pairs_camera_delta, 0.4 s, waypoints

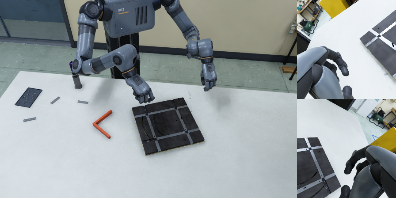R -28 3 1144, -3 69 73, 74 50 -45, 12, tips 17 27 108, 26 66 109, 6 44 75, -13 40 67. L 306 -64 1361, 1 69 72, -26 -70 67, 10, tips 17 -28 108, 26 -65 109, 6 -44 75, -13 -40 67. Base. Camera 1087, 0 -69 -73

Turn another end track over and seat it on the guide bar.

R: position x=-20 y=+55 z=+44 rotation rx=-1.0 ry=-16.5 rz=-9.7 grip=+1 thumb thumb_x=+0 thumb_y=+0 thumb_z=+1 index index_x=+0 index_y=+0 index_z=+0 middle middle_x=+0 middle_y=+0 middle_z=+0 ring ring_x=+0 ring_y=+0 ring_z=+0 | L: position x=+0 y=+0 z=+0 rotation rx=+0.0 ry=+0.6 rz=+0.5 grip=+1 thumb thumb_x=+0 thumb_y=+0 thumb_z=+0 index index_x=+0 index_y=-1 index_z=+0 middle middle_x=+0 middle_y=+0 middle_z=+0 ring ring_x=+0 ring_y=+0 ring_z=-1 | base forward=+0 left=+0 turn_left=+0.0
